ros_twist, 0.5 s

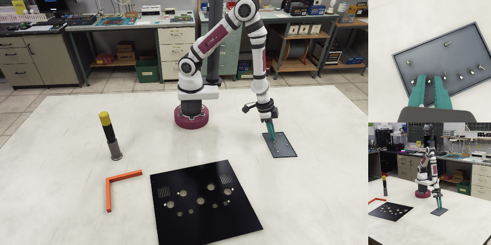R 168 345 19, 17 34 -93, 90 -44 0, 11. Camera 883 -28 675, -78 -1 -62, 2 100 -3

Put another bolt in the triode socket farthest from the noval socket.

twist: {linear: {x: 0.001, y: 0.000, z: -0.004}, angular: {x: 0.00, y: 0.00, z: 0.00}}
gripper: {position: 0.000}
